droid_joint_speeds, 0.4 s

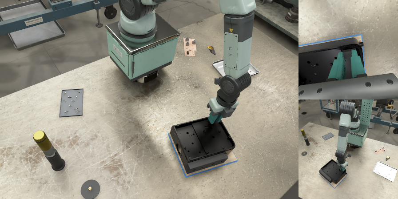R joints -13 49 -4 108 9 23 19, 454 50 86, 1 1 -100, 29 96 1, 18. Camera 662 -489 829, -46 40 -80, 57 82 8

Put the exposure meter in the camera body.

[0.00, 0.04, 0.01, -0.01, 0.00, -0.03, 0.00, 1.00]
